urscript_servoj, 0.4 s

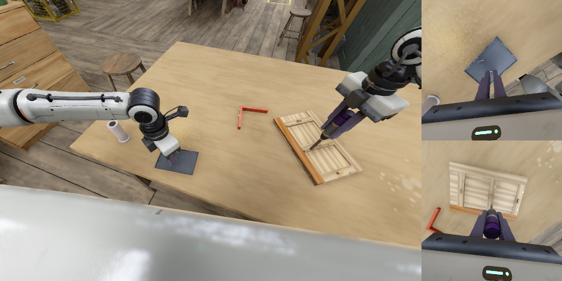R joints 64 53 -54 94 -106 106 99, 485 -332 144, 0 -2 -100, -91 -42 0, 29. L joints 75 50 -94 122 74 -82 -146, 360 187 41, 0 0 -100, -63 -77 0, 10. Torso joints 338. Base. Camera 138 11 534, 54 8 -84, 14 -99 0
servoj([1.1201, 0.9190, -0.9401, 1.6475, -1.8424, 1.8526, 1.7365]) # right
rq_move(196) # right
servoj([1.3110, 0.8701, -1.6401, 2.1262, 1.2872, -1.4326, -2.5449]) # left
rq_move(234) # left
set_torso([0.338])
set_base([0.000, 0.000, 0.0000])

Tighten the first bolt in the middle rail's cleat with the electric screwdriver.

servoj([1.1109, 0.9280, -0.9430, 1.6521, -1.8358, 1.8371, 1.7356]) # right
rq_move(255) # right
servoj([1.3083, 0.8684, -1.6419, 2.1229, 1.2843, -1.4303, -2.5453]) # left
set_torso([0.339])
set_base([0.000, 0.000, 0.0004])
